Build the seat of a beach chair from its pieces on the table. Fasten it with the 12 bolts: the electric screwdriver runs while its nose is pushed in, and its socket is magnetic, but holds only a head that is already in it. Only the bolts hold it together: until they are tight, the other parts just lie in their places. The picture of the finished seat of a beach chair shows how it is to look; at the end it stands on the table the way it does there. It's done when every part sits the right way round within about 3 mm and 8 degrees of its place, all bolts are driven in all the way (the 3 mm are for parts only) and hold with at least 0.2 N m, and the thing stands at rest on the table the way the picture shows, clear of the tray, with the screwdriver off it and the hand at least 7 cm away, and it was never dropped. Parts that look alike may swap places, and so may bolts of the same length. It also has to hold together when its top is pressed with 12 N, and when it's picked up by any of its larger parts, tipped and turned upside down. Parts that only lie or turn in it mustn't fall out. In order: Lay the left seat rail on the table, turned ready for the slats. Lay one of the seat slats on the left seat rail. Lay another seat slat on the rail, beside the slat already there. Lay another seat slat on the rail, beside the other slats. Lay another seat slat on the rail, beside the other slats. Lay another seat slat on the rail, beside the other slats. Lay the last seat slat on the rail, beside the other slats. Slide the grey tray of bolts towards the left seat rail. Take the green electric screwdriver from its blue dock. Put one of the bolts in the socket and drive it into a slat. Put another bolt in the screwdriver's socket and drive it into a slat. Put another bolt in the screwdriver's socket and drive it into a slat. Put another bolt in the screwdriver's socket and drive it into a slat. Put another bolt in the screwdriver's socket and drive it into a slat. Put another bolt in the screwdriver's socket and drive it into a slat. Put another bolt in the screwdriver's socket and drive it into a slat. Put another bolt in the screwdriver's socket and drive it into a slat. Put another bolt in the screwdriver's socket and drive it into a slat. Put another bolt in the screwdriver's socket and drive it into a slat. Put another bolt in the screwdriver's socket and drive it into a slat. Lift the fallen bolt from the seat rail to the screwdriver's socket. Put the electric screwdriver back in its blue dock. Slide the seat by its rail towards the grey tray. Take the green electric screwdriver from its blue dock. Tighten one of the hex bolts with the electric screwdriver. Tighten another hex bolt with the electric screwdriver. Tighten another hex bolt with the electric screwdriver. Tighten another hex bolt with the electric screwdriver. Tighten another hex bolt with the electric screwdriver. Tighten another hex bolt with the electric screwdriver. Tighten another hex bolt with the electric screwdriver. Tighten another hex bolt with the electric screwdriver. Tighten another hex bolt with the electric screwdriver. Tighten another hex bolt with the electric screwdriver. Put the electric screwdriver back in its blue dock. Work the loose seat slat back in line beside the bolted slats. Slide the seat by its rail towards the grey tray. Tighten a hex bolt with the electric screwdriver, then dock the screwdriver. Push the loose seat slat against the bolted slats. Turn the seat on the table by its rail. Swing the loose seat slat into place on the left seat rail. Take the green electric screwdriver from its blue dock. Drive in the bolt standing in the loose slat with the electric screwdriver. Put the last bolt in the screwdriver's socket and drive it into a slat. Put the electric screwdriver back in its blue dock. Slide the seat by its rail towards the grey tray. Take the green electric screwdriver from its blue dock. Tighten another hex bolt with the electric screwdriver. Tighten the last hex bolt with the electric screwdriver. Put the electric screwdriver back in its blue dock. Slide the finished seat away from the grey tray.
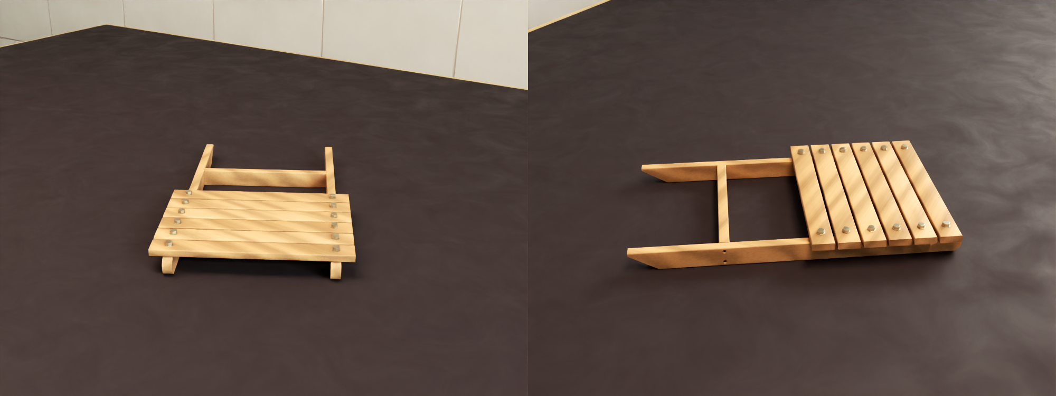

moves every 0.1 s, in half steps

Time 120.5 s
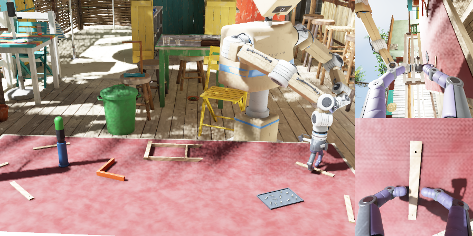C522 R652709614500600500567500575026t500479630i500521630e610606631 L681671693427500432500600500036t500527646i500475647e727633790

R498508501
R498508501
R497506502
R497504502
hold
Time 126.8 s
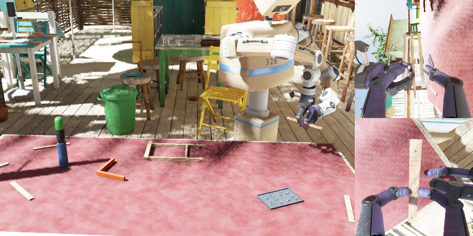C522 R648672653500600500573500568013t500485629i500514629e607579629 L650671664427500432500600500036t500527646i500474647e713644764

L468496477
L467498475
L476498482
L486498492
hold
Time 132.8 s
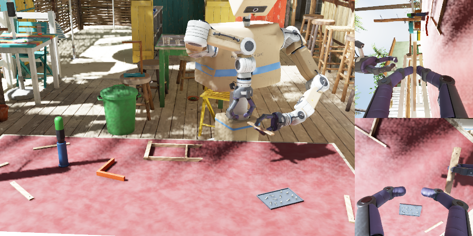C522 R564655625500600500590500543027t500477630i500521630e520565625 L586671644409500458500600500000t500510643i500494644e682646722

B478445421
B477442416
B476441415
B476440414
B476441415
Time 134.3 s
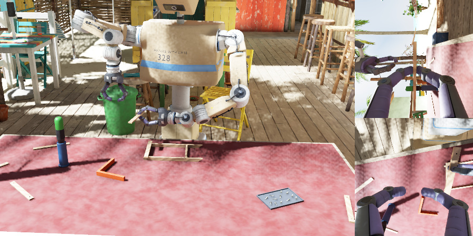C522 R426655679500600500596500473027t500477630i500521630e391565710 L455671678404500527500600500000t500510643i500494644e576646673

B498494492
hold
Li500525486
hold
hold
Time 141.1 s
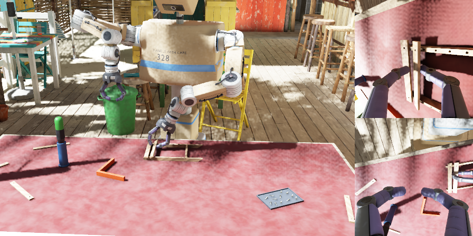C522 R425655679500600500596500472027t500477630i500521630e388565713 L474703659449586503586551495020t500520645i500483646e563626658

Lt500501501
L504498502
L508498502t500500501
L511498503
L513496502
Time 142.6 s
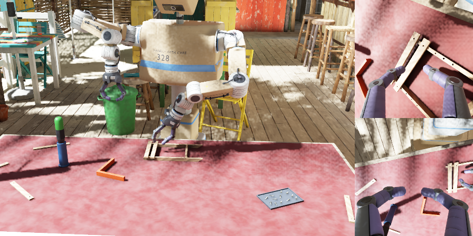C522 R425655679500600500596500472027t500477630i500521630e388565713 L481697656449586503572540557038t500528646i500473647e570627658

L507492489542426497500t500509500i500490500
L505494485540428498500t500506500i500494500
L507496484540428498500t500511500i500489500
L509496488538434499500t500505500i500494500e501506506
L509500488531444498500t500511500i500487500
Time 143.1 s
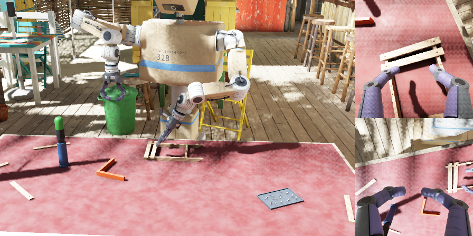C522 R425655679500600500596500472027t500477630i500521630e388565713 L483696652450586503522510597061t500539646i500462647e571631660

L507504489525456499500t500505500i500494500
L504510495515474498500t500508500i500491500
L503512501506488499500
hold
hold
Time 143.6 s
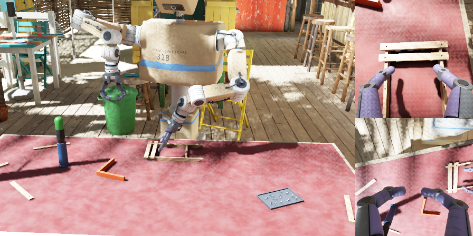C522 R425655679500600500596500472027t500477630i500521630e388565713 L483699651450587502506500600080t500548646i500452647e571633662

L503498501
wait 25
L497504502
L489514502
L488522503
L488522503
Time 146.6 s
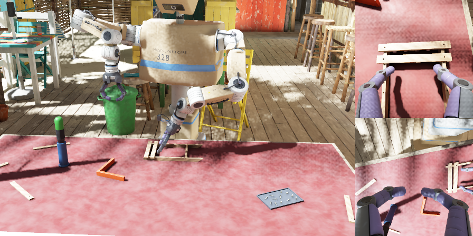C522 R425655679500600500596500472027t500477630i500521630e388565713 L482702651450587503506500600080t500548646i500452647e569634663

L486514504
L485506502
L488500503
L492496502
hold
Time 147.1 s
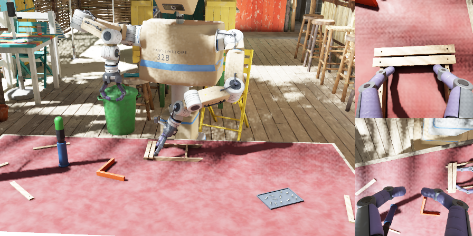C522 R425655679500600500596500472027t500477630i500521630e388565713 L478705651450587502506500600080t500548646i500452647e565634663

hold
hold
hold
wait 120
L508484502
L519466501
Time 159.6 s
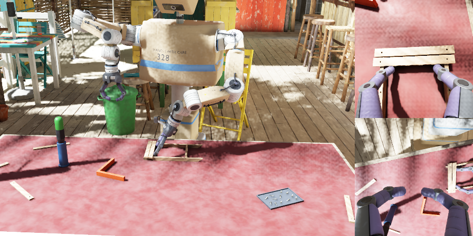C522 R425655679500600500596500472027t500477630i500521630e388565713 L478704652450587502506501600080t500548646i500452647e566634663

L519444501500502500500
L511428503496506498500
L525426504492516493500
L552436502485528486500e517444465
L579448501479542480500e531422457
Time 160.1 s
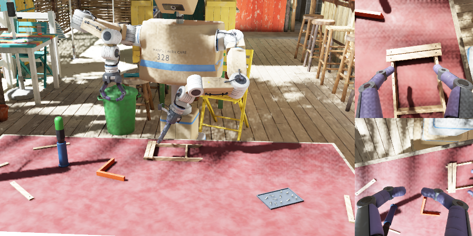C522 R425655679500600500596500472027t500477630i500521630e388565713 L485688652454589501516507598080t500548646i500452647e570626658

L595460500477552476500e536408458
L601468499478560474500e533402465
L602468501479564471500e525398472
L602470501482566469500e520396479
L599474500486566469500e516402488
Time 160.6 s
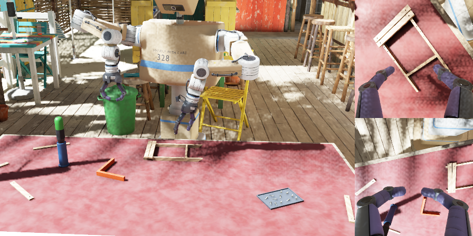C522 R425655679500600500596500472027t500477630i500521630e388565713 L510679651476597500565516574080t500548646i500452647e579602649

L599476500490564471500e516406495
L593476501492556474500e516418500
L584478502495548480500e516430504
Re501508502 L571482503499536482500e517448506
L554484501500524488500
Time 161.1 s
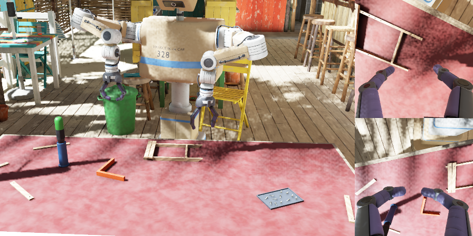C522 R425654679500600499596500472027t500477630i500521630e388564712 L533674651495600500593504535080t500548646i500452647e584582650

L541488504499514491500
L524486502500508496500
hold
hold
hold
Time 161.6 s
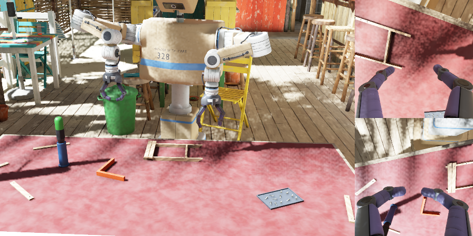C522 R425655679500600500596500472027t500477630i500521630e388565712 L539673651499600500596501528080t500548646i500452647e588580651

hold
B500501499
B498506497
B496515493
B495525489
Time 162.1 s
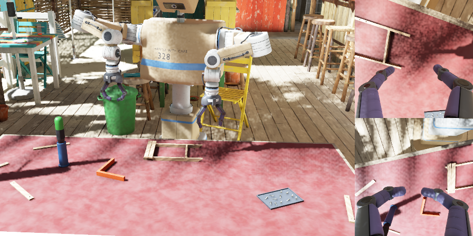C522 R426655680500600500596500472027t500477630i500521630e391565713 L540673651500600500596500528080t500548646i500452647e590580650

B493533485
B491541481
B490548478
B488555475
B487560473
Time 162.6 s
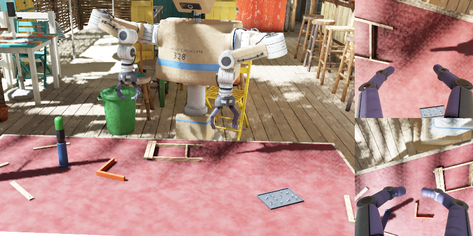C522 R443655683500600500594500466027t500477630i500521630e412565719 L555673647500600500598500522080t500548646i500452647e605580642

B487562471
B487565470
B486565470
B486566470
B487563472
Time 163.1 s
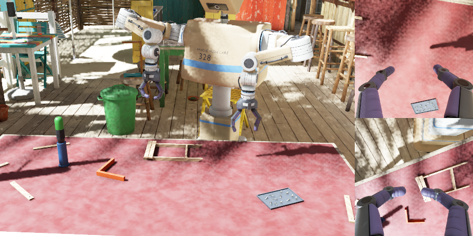C522 R473655687500600500589500455027t500477630i500521630e443565726 L580673638499600500599501510080t500548646i500452647e627580628

B488560473
B489554475
B490548478
B491541481
B492534485
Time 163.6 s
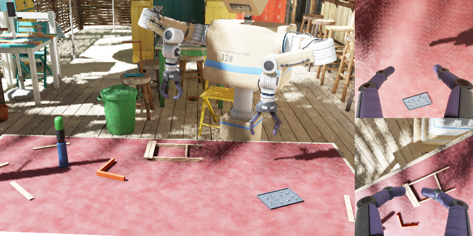C522 R496655687500600500585500447027t500477630i500521630e469565729 L598673629499600500600501502080t500548646i500452647e644580616

B494525489
B496515493
hold
hold
hold
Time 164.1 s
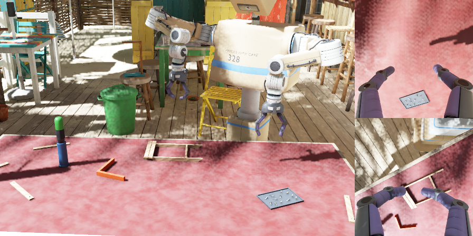C522 R502655687500600500584500445027t500477630i500521630e476565730 L602673627499600500600501499080t500548646i500452647e648580612

hold
hold
hold
L501498502
hold
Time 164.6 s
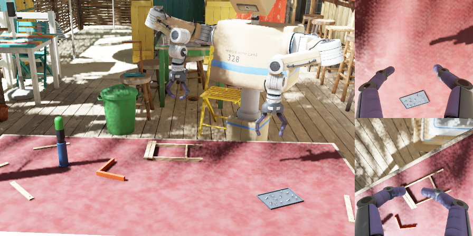C522 R502655687500600500584500445027t500477630i500521630e476565729 L602673627499600500600501499080t500548646i500452647e648580612

hold
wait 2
Lt500502500i500498500
Lt500509501i500492501
Lt500517501i500482501
Lt500522500i500478500
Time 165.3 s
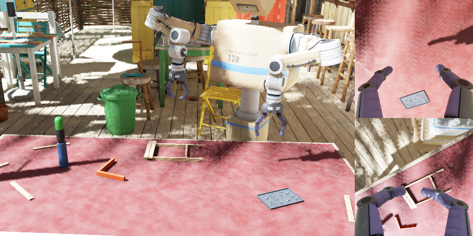C522 R502655687500600500584500445027t500477630i500521630e476565729 L602673627499600500600501499090t500554647i500447648e648580612

Lt500517499i500482499
hold
Lt500504499
Lt500501500
hold
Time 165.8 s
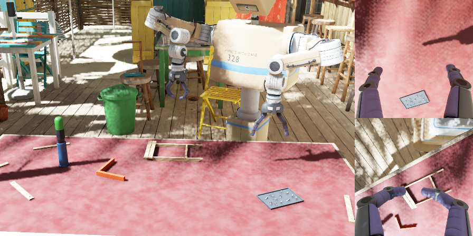C522 R502655687500600500584500445027t500477630i500521630e476565729 L602673627499600500600501499126t500575646i500426647e648580612

hold
Lt500498500i500502500
L515500489498500501500t500495500i500505500
L530502471497502502500t500493500i500507500
L548506451494504501500t500489500i500511500
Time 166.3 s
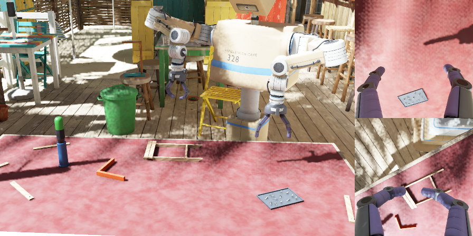C522 R502655687500600500584500445027t500477630i500521630e476565729 L606673623499600499600501498120t500569647i500432647e652581612

L560508435489506502500t500495501i500503501
L568508426486508504500t500492502i500513503
L573508423486510504500t500486502i500523502
L574508425483512503500t500484502i500527502e581506516
L576508424481512504500t500482500i500527499
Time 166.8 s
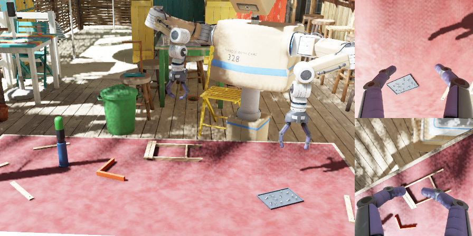C522 R502654687500600500584500445027t500477630i500521630e476565729 L624676603495599487599503489075t500550649i500458650e673583614

L575506422480512502500t500486498i500518497
L578508423480512502500t500481495i500521493
L573508423479512503500t500487496i500513494
L570510425480510502500t500487496i500513494
L572510424480510502500i500506496
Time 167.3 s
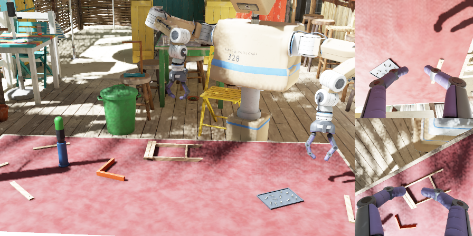C522 R502655687500600500584500445027t500477630i500521630e476564729 L643679582491596472598503479028t500527644i500483642e692587622

L571510427482510501500t500493496i500506496
L573514423482510501500t500512500i500486497
L567520424484508500500t500501493i500493492
L558532425487506501500t500496489i500495491
L546546432491504501500t500491490
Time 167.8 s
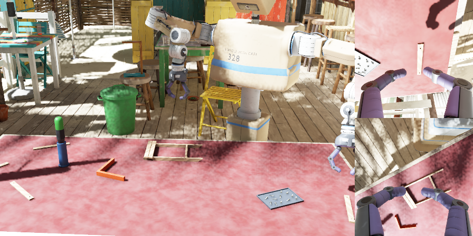C522 R502655687500600500584500445027t500477630i500521630e476565729 L661686561488591461596500472028t500524634i500479632e698591626

L527554447494502501500
L508556463t500496495i500500499
L496550477t500499498
L490540487t500501499
L491522496t500501501
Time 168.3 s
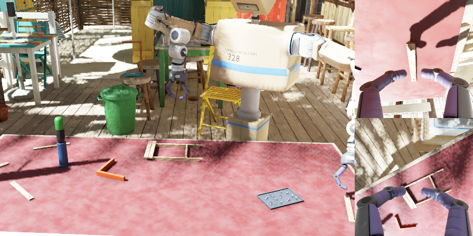C522 R502655687500600500584500445027t500477630i500521630e476564729 L664700553488591460596500471025t500521630i500479631e689598621

hold
hold
hold
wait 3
L499498503
hold
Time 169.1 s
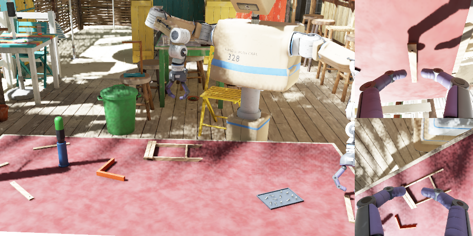C522 R502655687500600500584500445027t500477630i500521630e476564729 L663700552487591459596500471025t500521630i500479631e688599621

L499496503
hold
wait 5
L499508503
L497528502
L497538502
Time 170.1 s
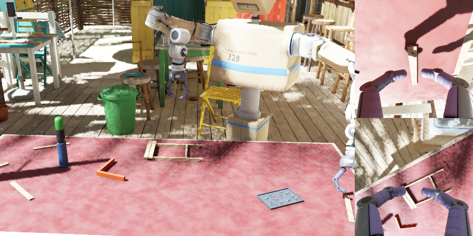C522 R502655687500600500584500445027t500477630i500521630e476564729 L663703552487591460596500471025t500521630i500479631e687601621

L498536504
L500524504
hold
hold
hold
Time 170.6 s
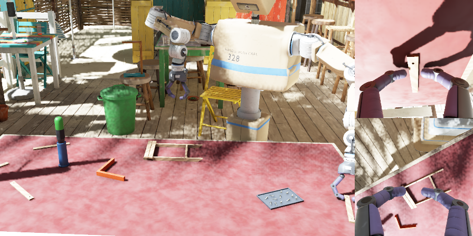C522 R502655687500600500584500445027t500477630i500521630e476564729 L663709552487591459596500471025t500521630i500479631e684606620

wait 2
L499500503
L499502503
L499502503
L498502501
L498502501
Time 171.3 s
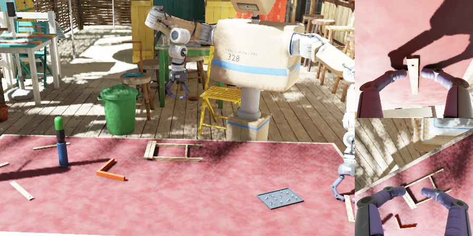C522 R502655687500600500584500445027t500477630i500521630e476564729 L663710552488591460596500471025t500521630i500479631e683607620

L499502503
hold
Lt500501500
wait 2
Lt500496501i500504501
hold
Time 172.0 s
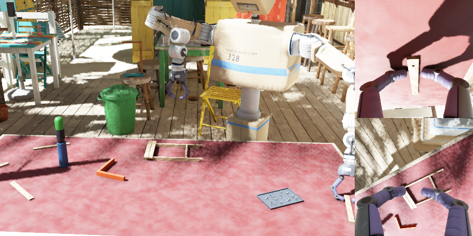C522 R502655687500600500584500445027t500477630i500521630e476564729 L662711552487590459596500471022t500519629i500481630e682607620

L500498504t500496501i500504501
Lt500497500i500505500
Li500505500
Lt500497500i500505500
Lt500501500i500502499
Lt500499499i500504498
Lt500497498i500505497
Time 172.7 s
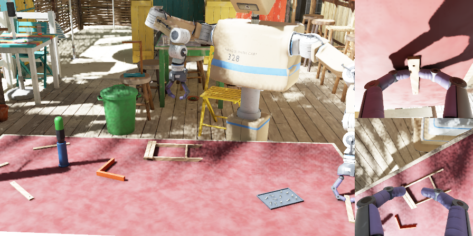C522 R502655687500600500584500445027t500477630i500521630e476564729 L662711552487591459596500471014t500516629i500486630e682607620

Lt500497499i500505498e503508501
L496496514
L485494534
L474492554
L465494567
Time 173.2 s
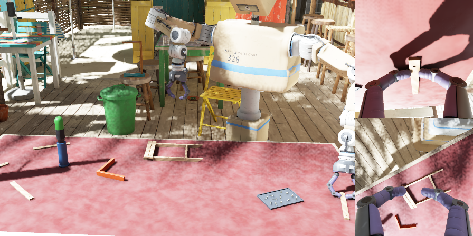C522 R502654687500600500584500445027t500477630i500521630e476565730 L659710559488590459596500471013t500516630i500487630e687606622

L461496573t500496498
L462498575i500505498
L463498572t500495498i500506497
L466498568i500507497
L471498561t500494497i500508496
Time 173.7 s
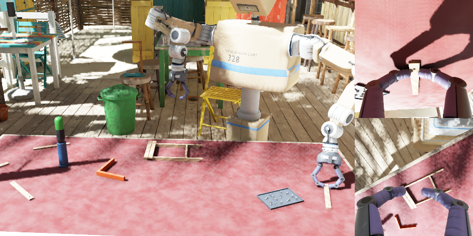C522 R502655687500600500584500445027t500477630i500521630e476565730 L650710577488590459596500471013t500516630i500487630e692604624

L479498547t500493497i500509496
L484498532t500496498i500505497
L491500517t500499500i500501500
Lt500502500i500498500
Lt500504500i500496500
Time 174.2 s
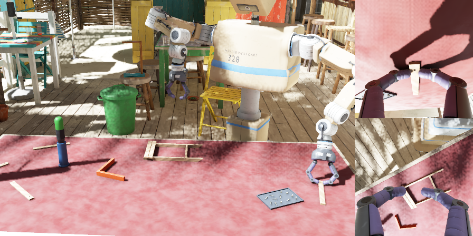C522 R502655687500600500584500445027t500477630i500521630e476565729 L647710583488591459596500471014t500517630i500486630e693605625

Lt500506500i500493500
Lt500506500
hold
hold
hold
L501494502t500501501
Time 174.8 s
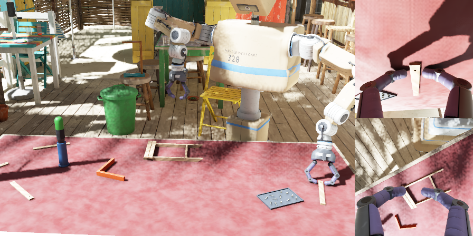C522 R502655687500600500584500445027t500477630i500521630e476565729 L647711583487591460596500471027t500523630i500480630e693605625

L499488503t500500501
L499480503t500498500e498488497
L499478503t500497500
hold
hold
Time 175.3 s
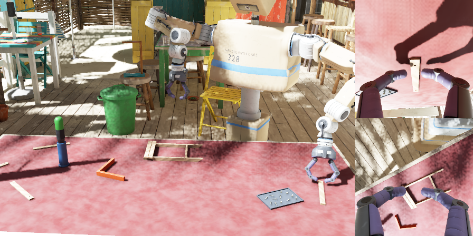C522 R502655687500600500584500445027t500477630i500521630e476565729 L647707583487591459596500471025t500521630i500480630e694602625

hold
hold
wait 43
L499486503t500501500i500499501
L499464503
L495438503
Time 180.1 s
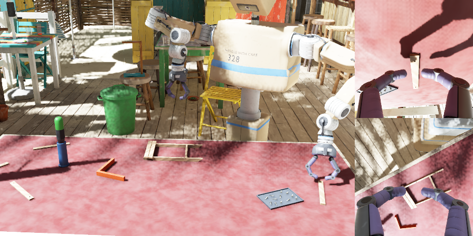C522 R502655687500600500584500445027t500477630i500521630e476565729 L647703583487590459596500471026t500522630i500479631e695601625

L487414510i500499500
L478406515502506499500t500501500i500498500
L471424521503520501500
L460444528503538501500t500501500
L442454540504560502500
